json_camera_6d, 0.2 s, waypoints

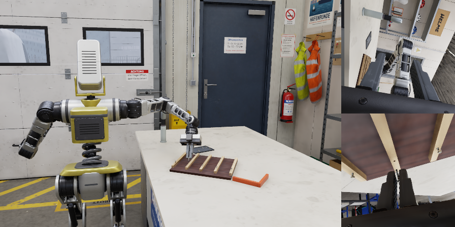R 98 229 1446, -13 87 -47, 94 -4 -33, 6. L -565 13 1807, 98 -3 20, 0 -98 -17, 40. Base. Camera 1301, 0 -98 -17
{"right": {"position": [0.098, 0.229, 1.446], "rotation": [0.306, 0.490, 0.816, 0.943, -0.041, -0.329], "gripper": 0.006}, "left": {"position": [-0.565, 0.013, 1.807], "rotation": [-0.198, -0.171, 0.965, 0.001, -0.985, -0.174], "gripper": 0.040}, "base": [0.000, 0.000, 0.000]}

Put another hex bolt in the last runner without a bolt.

{"right": {"position": [0.098, 0.229, 1.447], "rotation": [0.306, 0.487, 0.818, 0.944, -0.040, -0.329], "gripper": 0.000}, "left": {"position": [-0.565, 0.013, 1.807], "rotation": [-0.198, -0.169, 0.965, 0.000, -0.985, -0.173], "gripper": 0.040}, "base": [0.000, 0.000, 0.000]}
